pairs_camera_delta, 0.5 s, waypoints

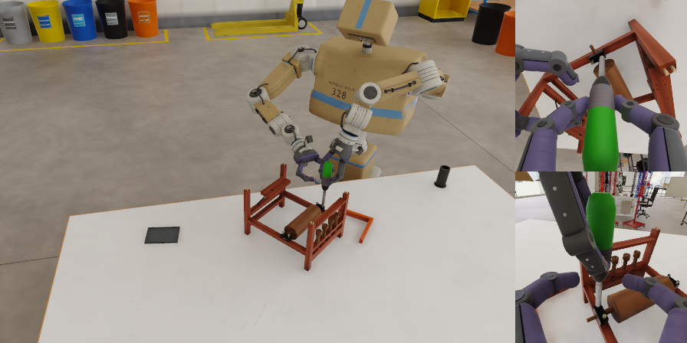R 218 26 1402, 39 70 -60, -91 23 -33, 46, tips 0 -31 130, 0 31 131. L 229 24 1375, -36 84 42, 40 54 -74, 23, tips 0 20 145, 0 -19 146. Base. Camera 1006, 1 -83 -56

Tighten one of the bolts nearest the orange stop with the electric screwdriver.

R: position x=+0 y=+0 z=+0 grip=+1 thumb thumb_x=+0 thumb_y=+0 thumb_z=+1 index index_x=+0 index_y=+0 index_z=+0 | L: position x=-1 y=+0 z=-1 grip=-15 thumb thumb_x=+0 thumb_y=-21 thumb_z=-9 index index_x=+0 index_y=+33 index_z=-18 | base forward=+0 left=+0 turn_left=+0.0
